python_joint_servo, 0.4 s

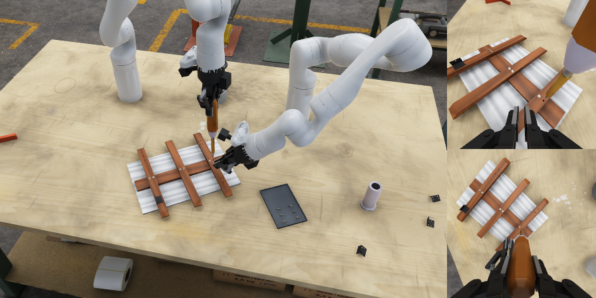R joints 64 29 16 78 -8 73 -150, 357 80 257, 1 1 -100, -98 21 -1, 31. L joints -35 59 -55 116 1 27 92, 412 118 81, -13 -68 -72, -99 15 4, 8. Camera 1254 307 1014, -69 -15 -71, -21 98 0
right.servo_j([1.110, 0.502, 0.275, 1.369, -0.137, 1.278, -2.614])
right.gripper.move(0.031)
left.servo_j([-0.613, 1.026, -0.958, 2.026, 0.025, 0.472, 1.613])
left.gripper.move(0.008)

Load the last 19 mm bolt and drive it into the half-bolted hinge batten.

right.servo_j([1.109, 0.503, 0.274, 1.382, -0.139, 1.262, -2.610])
right.gripper.move(0.000)
left.servo_j([-0.614, 1.026, -0.958, 2.029, 0.025, 0.470, 1.613])
left.gripper.move(0.009)
